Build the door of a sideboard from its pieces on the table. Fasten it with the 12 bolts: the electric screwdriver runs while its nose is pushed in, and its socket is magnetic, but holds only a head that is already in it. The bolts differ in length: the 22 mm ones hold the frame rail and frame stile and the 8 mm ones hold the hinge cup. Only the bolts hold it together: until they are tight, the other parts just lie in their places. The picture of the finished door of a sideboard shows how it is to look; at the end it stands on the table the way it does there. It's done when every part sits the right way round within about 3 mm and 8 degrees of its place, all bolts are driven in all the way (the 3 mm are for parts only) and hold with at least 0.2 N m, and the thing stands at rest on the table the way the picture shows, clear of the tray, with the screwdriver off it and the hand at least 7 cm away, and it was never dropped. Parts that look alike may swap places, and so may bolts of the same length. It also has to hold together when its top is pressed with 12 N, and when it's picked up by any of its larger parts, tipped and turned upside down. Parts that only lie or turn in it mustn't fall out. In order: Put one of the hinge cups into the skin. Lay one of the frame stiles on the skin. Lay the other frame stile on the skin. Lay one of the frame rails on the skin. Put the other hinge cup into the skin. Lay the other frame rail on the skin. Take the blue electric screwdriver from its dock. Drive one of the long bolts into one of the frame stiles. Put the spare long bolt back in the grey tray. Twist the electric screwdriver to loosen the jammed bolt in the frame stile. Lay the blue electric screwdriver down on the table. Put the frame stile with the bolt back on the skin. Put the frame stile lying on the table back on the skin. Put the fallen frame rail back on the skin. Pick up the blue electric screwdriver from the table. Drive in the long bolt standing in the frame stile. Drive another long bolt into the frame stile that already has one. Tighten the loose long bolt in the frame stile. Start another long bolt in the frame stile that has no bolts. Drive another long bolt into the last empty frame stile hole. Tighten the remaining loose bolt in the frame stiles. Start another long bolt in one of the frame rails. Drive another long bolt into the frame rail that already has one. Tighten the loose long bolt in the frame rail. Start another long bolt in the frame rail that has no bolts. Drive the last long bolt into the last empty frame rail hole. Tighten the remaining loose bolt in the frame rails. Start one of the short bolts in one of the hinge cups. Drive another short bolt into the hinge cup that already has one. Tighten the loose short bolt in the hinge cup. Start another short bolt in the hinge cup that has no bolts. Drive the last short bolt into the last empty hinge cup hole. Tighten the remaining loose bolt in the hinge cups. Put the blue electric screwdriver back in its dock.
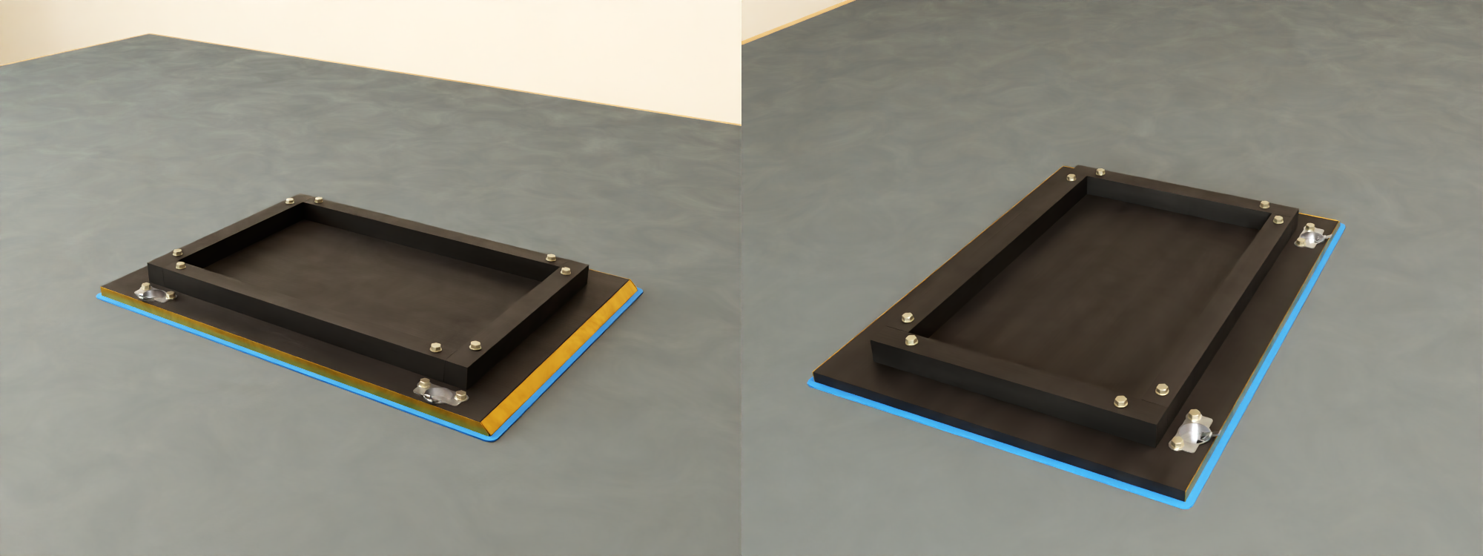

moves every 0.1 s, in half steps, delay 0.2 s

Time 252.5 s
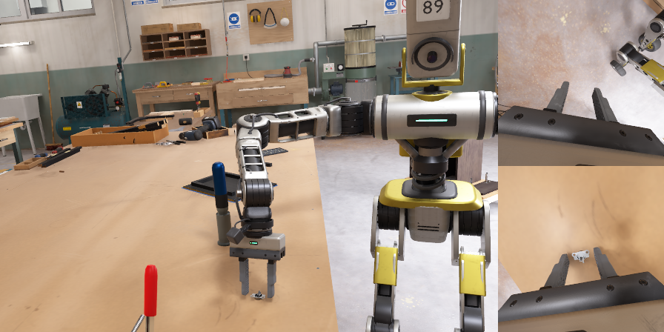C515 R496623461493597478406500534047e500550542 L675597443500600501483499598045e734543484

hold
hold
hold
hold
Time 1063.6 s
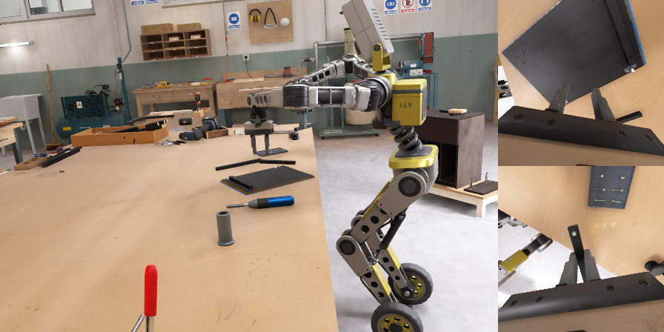C515 R563597793500600500437500578014e629525817 L505601687501600500403501523042e539538623

L406516492498438501500
L410516491500440503500
L425520493500448503500
L441528496500460503500
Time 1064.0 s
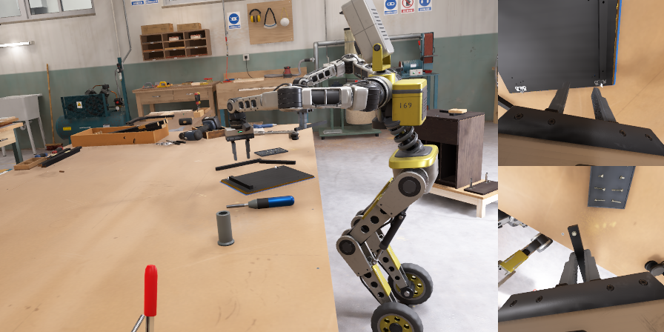C515 R563597793500600500437500578014e629525817 L485604685501600500403501478042e535540633

L460532500500474500500
L480532501500486500500
L493526501
L497518500
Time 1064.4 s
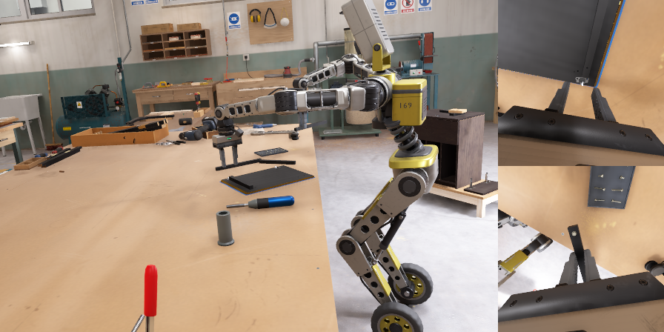C515 R563597793501600500437500578014e629525817 L474610684502600500412501453042e532545644

hold
L500504500
L500500500
hold
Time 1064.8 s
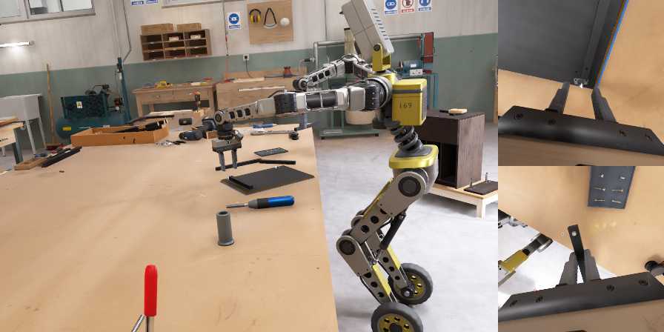C515 R563597793501600500437500578014e629525817 L473613684501600500412501452042e532547645

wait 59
L500502500500500500473
L500506500500496500500
L498514501500492500500
L497522503498488501500
L498526504498486501500
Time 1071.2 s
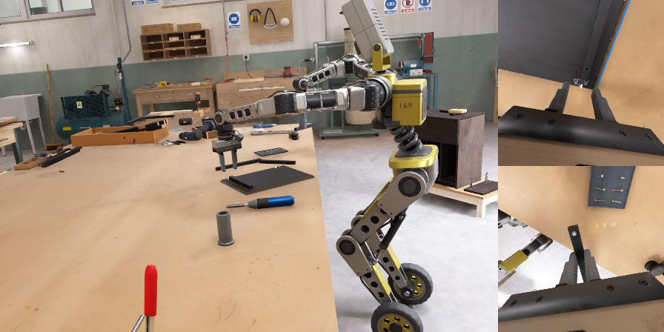C515 R563597793501600500437500578014e629525817 L473614684501600500413501450042e532547645

L500524503498488501500
L500520500
L499516498
L499512498
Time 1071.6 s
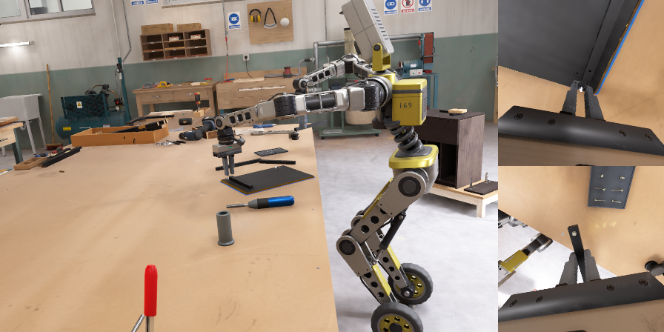C515 R563597793501600500437500578014e629525817 L473619685500600499417500444015e532549647

L500510500
L500508500
L500506500
L500504500
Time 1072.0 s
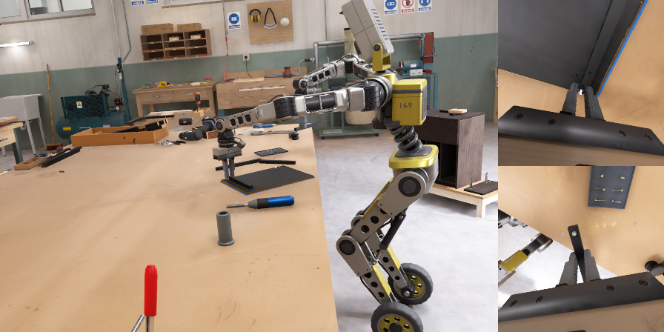C515 R563597793501600500437500578014e629525817 L473622685500600499418499443015e532551647

L500504500
L500506500
hold
L500504500
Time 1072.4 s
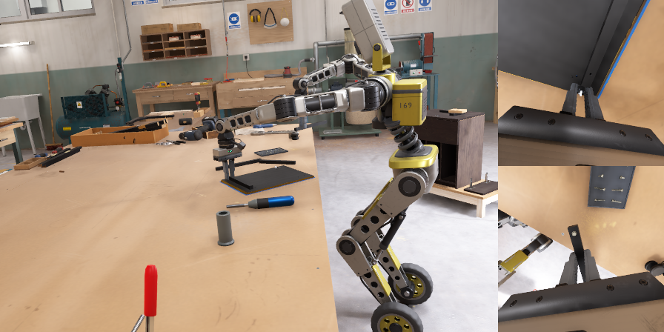C515 R563597793501600500437500578014e629525817 L473623685500600499418499443015e532551647

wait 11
L500504500500502500500
L500504500500504500500
L500504500500508500500
L500504500500510500500
L500504500500512500500
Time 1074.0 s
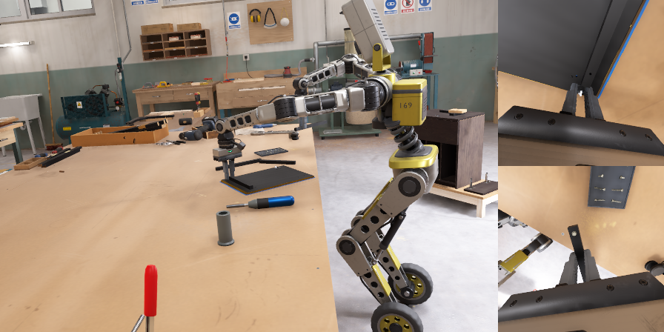C515 R563597793500600500437500578014e629525817 L473623685500600499417500444015e532551648

L500504500500512500500
L500504500500512500500
L500504497500512500500
L500504497500512500500
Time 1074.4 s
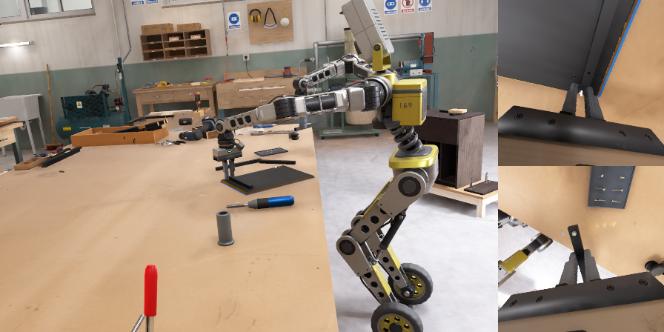C515 R563597793500600500437500578014e629525817 L473623685500600499413500451015e532552648

L500504497500512500500
L500504500500510500500
hold
L502502499500504500500
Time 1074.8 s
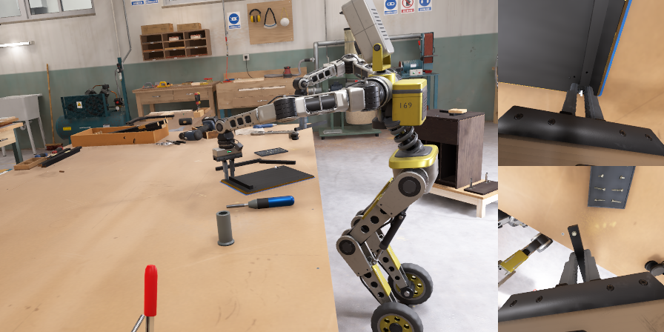C515 R563597793500600500437500578014e629525817 L473623685500600500409500459015e532552647

L502500499
L502496499
L499490498
L499486498
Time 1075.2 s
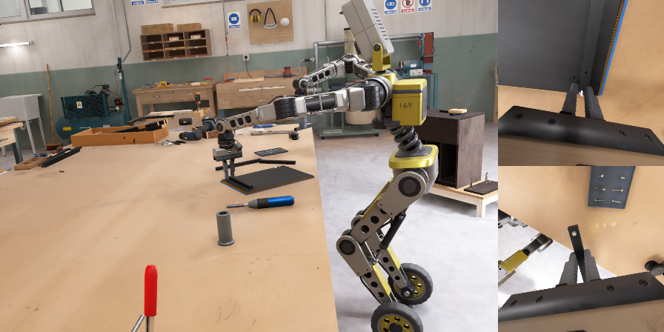C515 R563597793501600500437500578014e629525817 L473623685500600500408500462015e532552647

L500484500
L501480502500496500527
L501472502500490500500
L500468500500486500500
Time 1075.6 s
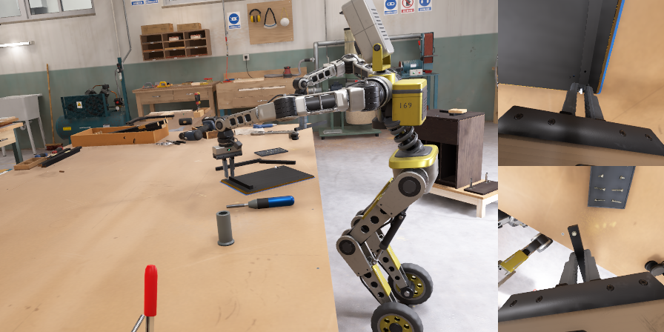C515 R563597793501600500437500578014e629525817 L473620685500600500408500462015e532550646

L500472500500488500500
L502482499499490498500
L502492499
L500498500500498500500
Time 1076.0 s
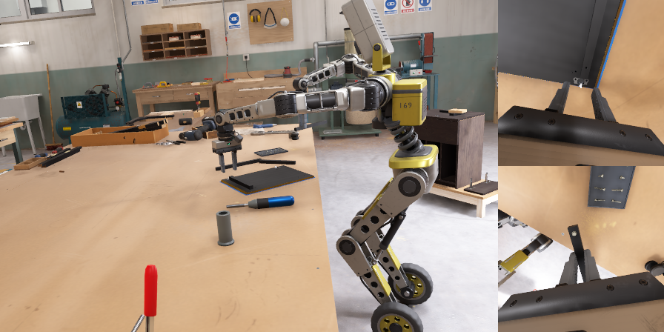C515 R563597793501600500437500578014e629525817 L473614685500600500411500454042e532547645

hold
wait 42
L500500500500500500473
L500504500500498500500
L500512500500496500500
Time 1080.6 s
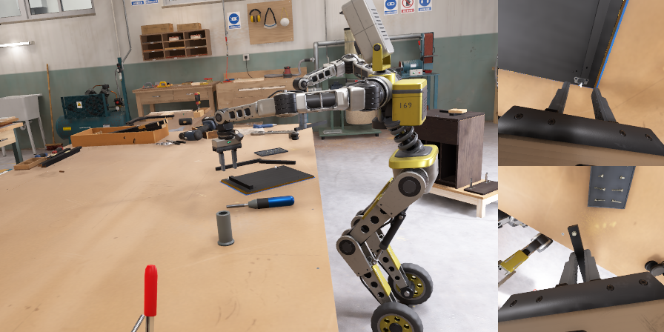C515 R563597793501600500437500578014e629525817 L473613685500600499412500452042e532547645

L500520500500494500500
L500526500500490500500
L500526500
L500520500500496500500
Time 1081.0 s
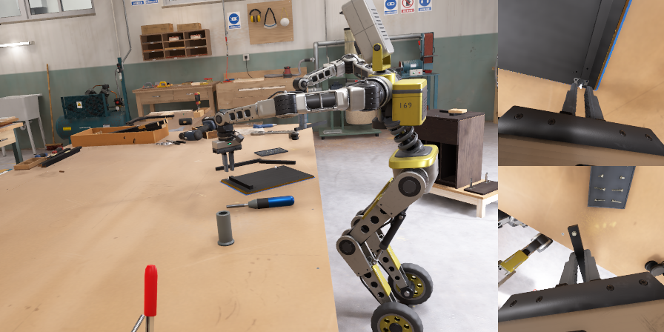C515 R563597793501600500437500578014e629525817 L473615685500600500413500450015e532548645

L498514501
L498514501
L498512501
L500508500
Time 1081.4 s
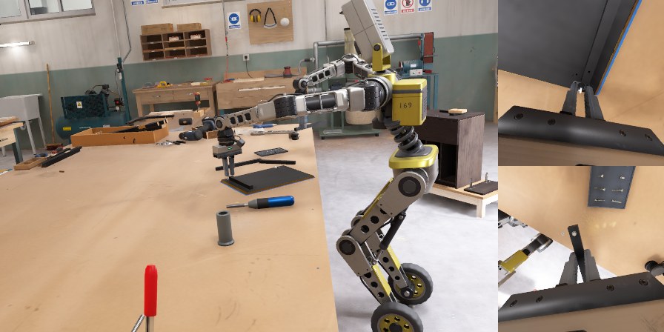C515 R563597793501600500437500578014e629525817 L473620685500600499416500446015e532550646

L500506500
L502506499
L499506498
L499504498
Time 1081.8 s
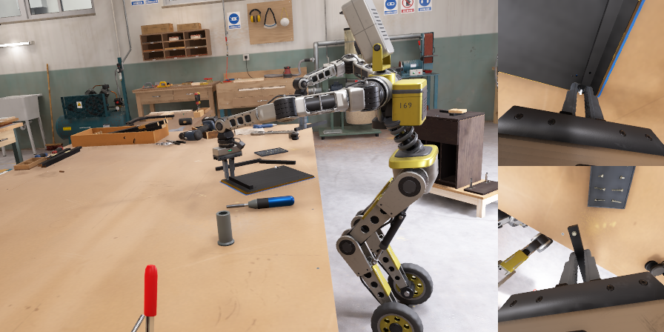C515 R563597793501600500437500578014e629525817 L473622685500600500416500446015e532551647

hold
L501502502
hold
hold
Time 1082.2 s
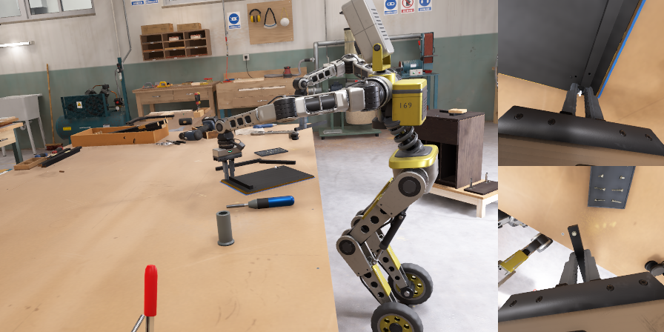C515 R563597793501600500437500578014e629525817 L473623685500600500416500446015e532552647

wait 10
L500504500500502500500
L500504500500504500500
L500504500500506500500
L500504500500506500500
L500504500500508500500
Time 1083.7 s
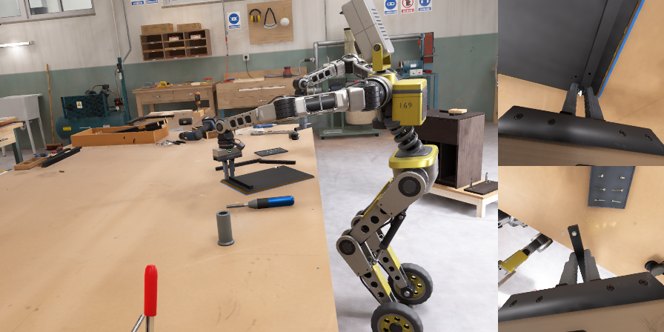C515 R563597793500600500437500578014e629525817 L473623685500600499415500448015e532552647

L500504500500508500500
L502504499500508500500e498494501
L502504499500508500500
L502504499500506500500
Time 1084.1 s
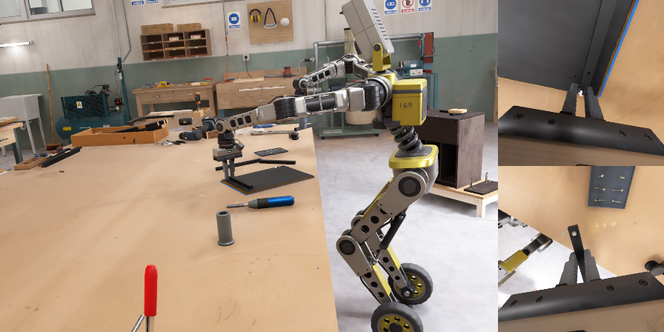C515 R563597793500600500437500578014e629525817 L473623685500600500412500452015e532552647

L500504497500506500500
hold
L500504497499504498500
hold
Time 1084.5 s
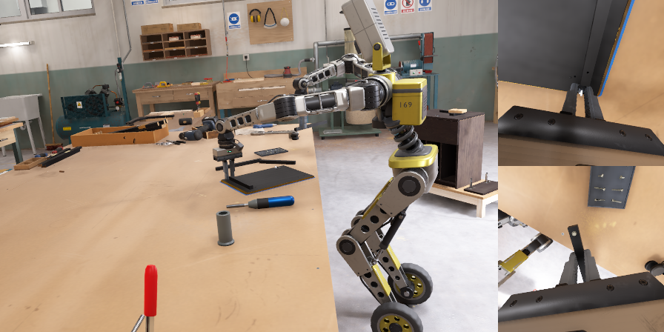C515 R563597793501600500437500578014e629525817 L473623685500600500410500456015e532551647

L500500497
L500494497
L500488497
L500484500
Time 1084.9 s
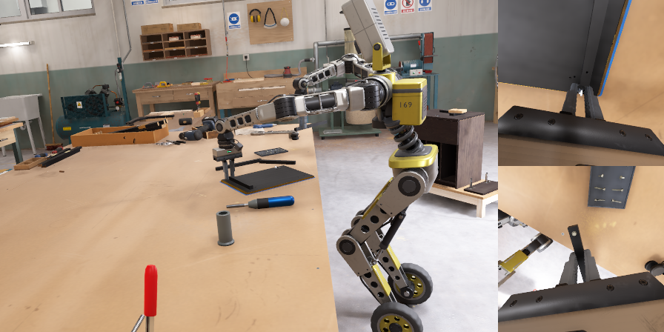C515 R563597793501600500437500578014e629525817 L473623685500600500409500458015e532551648

L500484500501498502527
L500478500500496500500
L500470500500494500500
L498468501500492500500
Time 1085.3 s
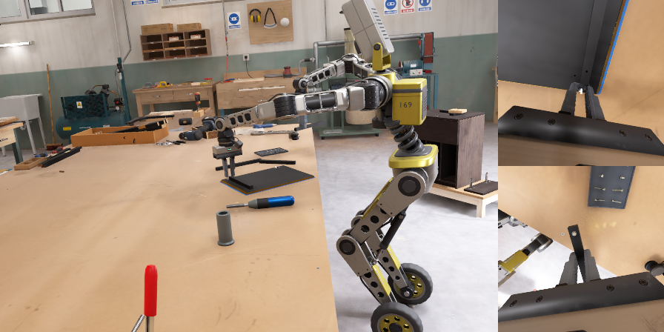C515 R563597793501600500437500578014e629525817 L473620685500600499409500458017e532549647

L499474498500492500500
L500486500500494500500
hold
hold
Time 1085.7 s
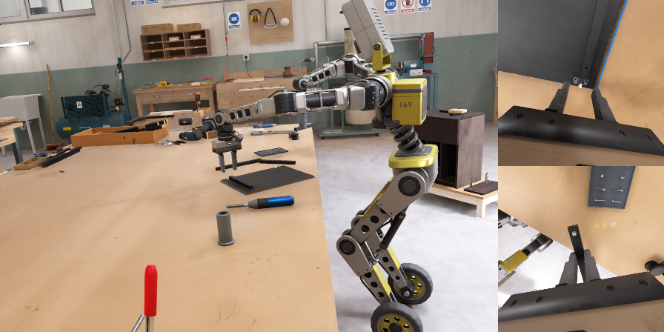C515 R563597793501600500437500578014e629525817 L473614685500600500412500453042e532546646

L500500500
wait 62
L500502500500500500473
L500508500500498500500
L500514500500494500500
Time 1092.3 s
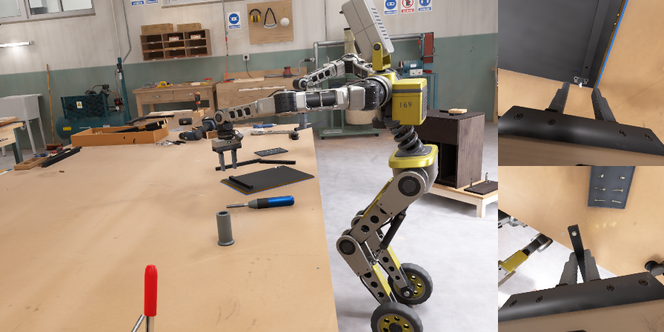C515 R563597793501600500437500578014e629525817 L473613685500600500412500452042e532546646

L500522500500492500500
L499526498500492500500
L500524497
L502518499500498500500
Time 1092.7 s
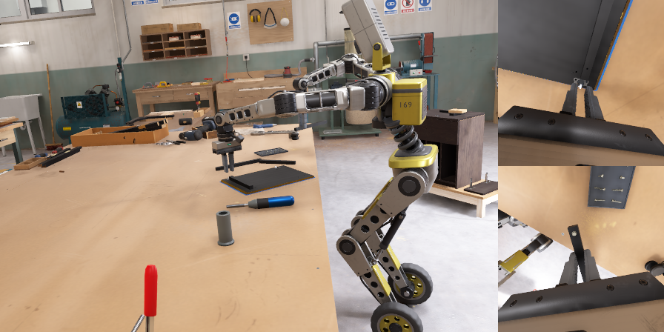C515 R563597793501600500437500578014e629525817 L473616685500600500414500449015e532547646

L500514500
L498514501
L498512501
L500508500
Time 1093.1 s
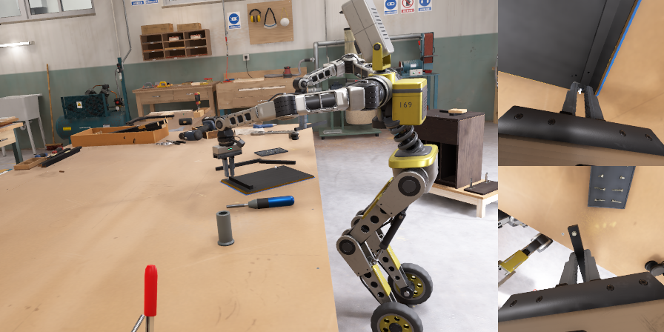C515 R563597793501600500437500578014e629525817 L473620685500600499415500447015e532550647

L500504500
L500504500
L500504500
L500504500
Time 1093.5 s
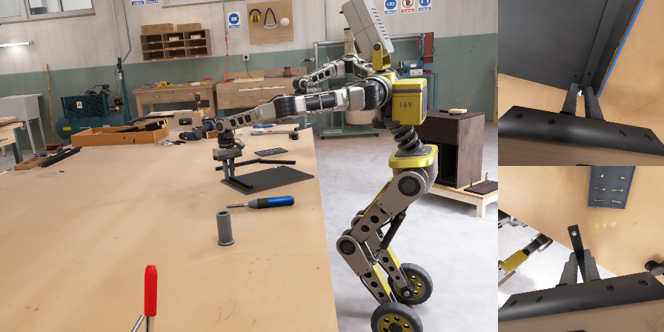C515 R563597793501600500437500578014e629525817 L473622685500600500415500447015e532551647

L500504500
hold
hold
hold
hold
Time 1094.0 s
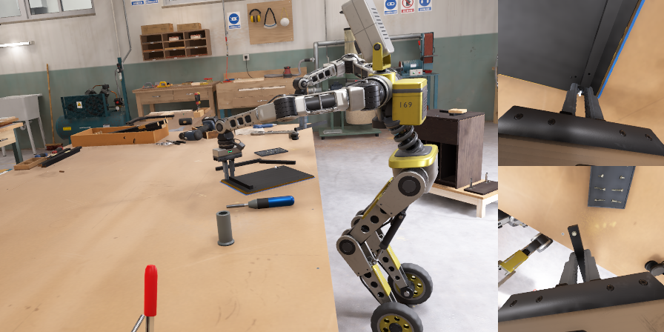C515 R563597793500600500437500578014e629525817 L473623685500600500415500447015e532551648

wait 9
L500504500500502500500
L500504500500504500500
L501504502500506500500
L503504500500508500500
L502504499500508500500
L502504499500506500500
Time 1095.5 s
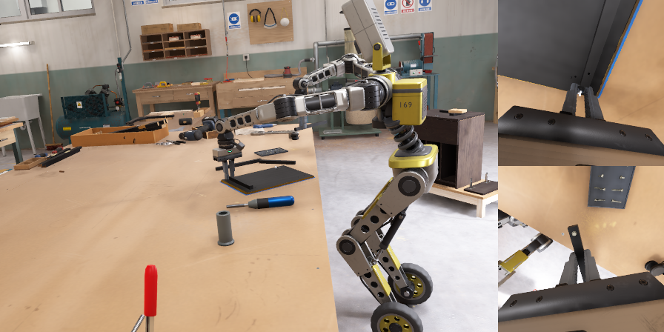C515 R563597793500600500437500578014e629525817 L473623685500600500414500449015e532551648

L502504499500506500500
L500504500500508500500
L500504500499508498500
hold
